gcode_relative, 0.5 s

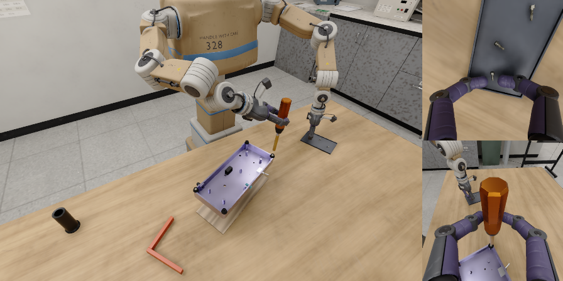R 549 -79 326, 15 86 -48, 99 -17 0, 22, tips 0 -19 145, 0 19 146. L 455 292 6, 6 4 -100, 60 -80 1, 13, tips 0 15 131, 0 -14 131. Base. Camera 911 -528 717, -65 35 -68, 49 87 -2

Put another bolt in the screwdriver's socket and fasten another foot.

T1 G91 G1 X-0.3 Y-0.3 Z0.1 A0.0 B0.0 C0.0 S7.1
T2 G91 G1 X0.5 Y-0.1 Z-5.0 A0.1 B0.5 C0.5 S12.5
T2 M100 (thumb) 0.0 -1.5 -0.7
